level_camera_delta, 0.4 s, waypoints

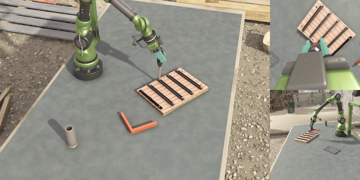R 122 1028 1414, 48 88 -1, -3 1 -100, 34. Camera 1203, -1 66 75, 100 2 0

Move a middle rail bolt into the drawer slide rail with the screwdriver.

R498502499501499501466
